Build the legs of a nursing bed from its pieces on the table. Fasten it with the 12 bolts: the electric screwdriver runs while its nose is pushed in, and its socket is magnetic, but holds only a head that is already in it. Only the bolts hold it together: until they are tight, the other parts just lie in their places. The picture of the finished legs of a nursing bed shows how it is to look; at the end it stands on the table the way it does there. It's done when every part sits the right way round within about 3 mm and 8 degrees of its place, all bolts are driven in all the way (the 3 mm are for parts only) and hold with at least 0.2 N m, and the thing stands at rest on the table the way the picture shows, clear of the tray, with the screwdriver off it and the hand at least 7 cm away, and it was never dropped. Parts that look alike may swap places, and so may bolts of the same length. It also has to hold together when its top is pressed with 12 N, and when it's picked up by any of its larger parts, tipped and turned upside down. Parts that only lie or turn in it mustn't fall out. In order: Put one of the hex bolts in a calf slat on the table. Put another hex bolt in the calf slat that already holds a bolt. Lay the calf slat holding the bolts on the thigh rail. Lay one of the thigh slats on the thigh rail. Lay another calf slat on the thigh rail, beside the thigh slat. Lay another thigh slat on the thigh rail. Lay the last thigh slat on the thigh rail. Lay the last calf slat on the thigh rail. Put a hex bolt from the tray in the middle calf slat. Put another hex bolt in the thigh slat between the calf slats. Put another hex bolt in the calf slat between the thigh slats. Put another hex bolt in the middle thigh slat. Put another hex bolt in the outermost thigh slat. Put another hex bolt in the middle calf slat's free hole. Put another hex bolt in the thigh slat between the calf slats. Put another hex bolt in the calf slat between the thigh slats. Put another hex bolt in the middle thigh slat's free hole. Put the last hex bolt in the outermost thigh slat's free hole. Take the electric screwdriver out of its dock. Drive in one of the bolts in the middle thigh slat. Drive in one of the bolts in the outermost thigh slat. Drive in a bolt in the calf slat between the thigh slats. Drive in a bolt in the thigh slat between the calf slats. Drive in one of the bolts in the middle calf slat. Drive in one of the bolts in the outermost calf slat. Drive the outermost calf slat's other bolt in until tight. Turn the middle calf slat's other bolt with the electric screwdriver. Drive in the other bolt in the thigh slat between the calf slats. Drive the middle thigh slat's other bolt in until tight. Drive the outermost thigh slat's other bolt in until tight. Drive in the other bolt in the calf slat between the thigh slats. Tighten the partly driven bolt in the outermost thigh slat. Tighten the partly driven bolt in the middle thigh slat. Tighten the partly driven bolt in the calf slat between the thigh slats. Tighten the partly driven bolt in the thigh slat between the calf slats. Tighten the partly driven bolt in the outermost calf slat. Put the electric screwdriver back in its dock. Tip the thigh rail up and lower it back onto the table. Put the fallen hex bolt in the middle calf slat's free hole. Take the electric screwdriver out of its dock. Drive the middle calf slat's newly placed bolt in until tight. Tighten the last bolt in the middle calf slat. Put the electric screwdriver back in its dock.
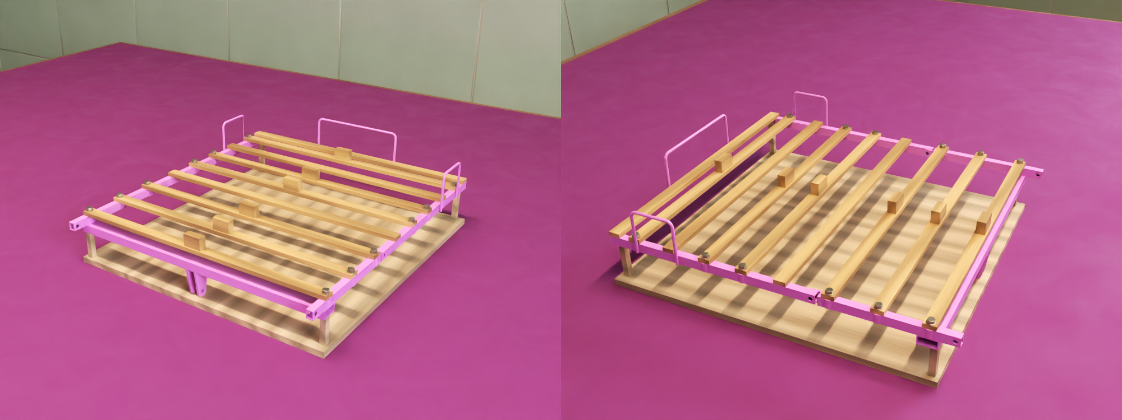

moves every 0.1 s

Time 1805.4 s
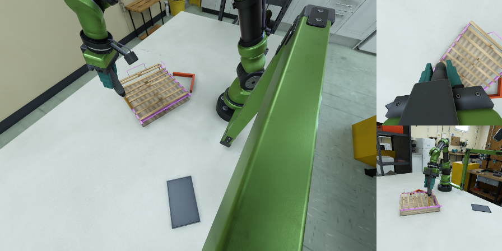C561 R431580339470595502509500600034e524507347

hold
hold
hold
hold
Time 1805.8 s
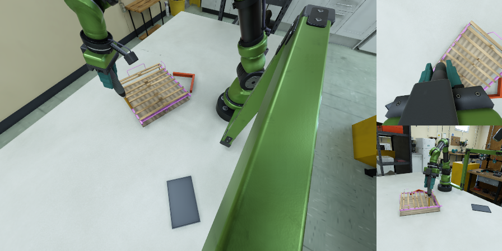C561 R431580339470595502509500600034e524507347

R500505501
hold
hold
hold
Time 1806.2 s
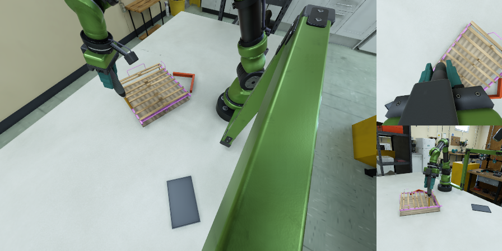C561 R431581339470595502509501600034e524507347

R500505500
hold
hold
hold
